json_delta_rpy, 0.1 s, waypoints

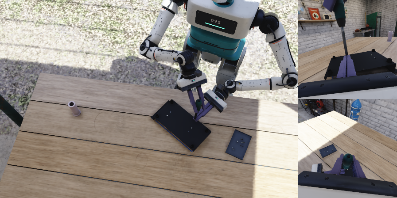R 537 76 274, 50 52 -70, 72 -70 0, 31. L 516 69 103, 90 -41 -16, -42 -91 0, 2. Base. Camera 1207 166 1661, -40 -22 -89, -41 91 -4

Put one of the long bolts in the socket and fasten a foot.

{"right": {"position": {"x": -0.7, "y": 1.0, "z": 1.6}, "rotation": {"roll": 0.0, "pitch": 0.1, "yaw": 5.0}, "grip": 0.16}, "left": {"position": {"x": -0.2, "y": 0.0, "z": 0.0}, "rotation": {"roll": -0.1, "pitch": 0.3, "yaw": 0.0}, "grip": 0.00}}
